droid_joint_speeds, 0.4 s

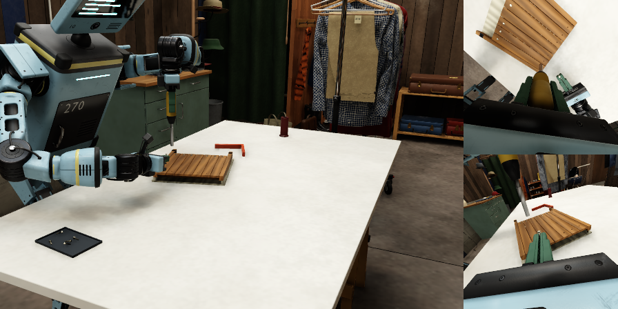R joints 71 39 -59 89 136 -50 94, 506 -48 869, -3 99 -15, 100 3 0, 2. L joints 126 19 -81 96 99 -101 -60, 476 42 1026, -1 0 -100, 66 -75 0, 34. Torso joints 392. Base. Camera 1361 -1259 1328, -43 86 -29, 89 45 2

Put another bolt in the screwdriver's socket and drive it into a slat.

[-0.02, -0.02, 0.00, -0.03, 0.00, -0.01, -0.03, 1.00, 0.07, -0.56, 0.00, -0.74, -0.05, -0.04, -0.20, 0.78, 0.011, 0.000, 0.000, 0.000]
